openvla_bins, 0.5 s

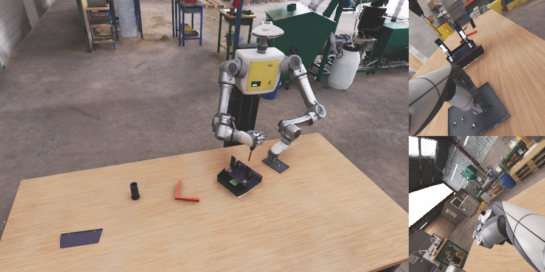R 327 -5 1431, 91 -17 38, 41 55 -73, 0, tips 22 61 116, 21 38 77, 6 37 76, -10 33 70. L 426 157 1714, -9 77 63, 80 -32 51, 0, tips 19 -45 122, 20 -57 122, 7 -49 68, -11 -47 60. Base. Camera 1892, 4 -81 -58

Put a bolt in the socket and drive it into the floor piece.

128 128 128 128 128 128 0 128 128 128 128 128 128 127 128 128 128 128 128 128 123 123 124 130 125 0 128 128 128 128 128 128 128 128 128 128 128 128 128 128 128
